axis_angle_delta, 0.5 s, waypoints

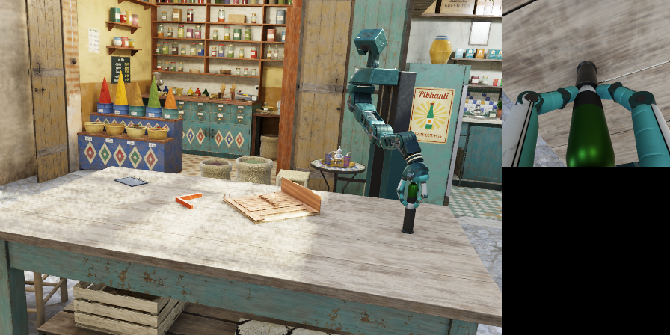R 138 651 119, 0 0 -100, 24 -97 0, 26, tips 0 -20 151, 20 11 152, -18 11 152. Base. Camera 1097 2065 605, -21 -95 -23, -98 21 5

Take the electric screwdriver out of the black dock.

position: 0.0 0.0 5.2; rotation: 0.88 -0.46 0.06 0.1; gripper: 1.2; thumb: 0.0 2.8 -1.7; index: -3.5 -2.0 -2.6; middle: 3.4 -2.0 -2.6
base: 0.0 0.0 0.0
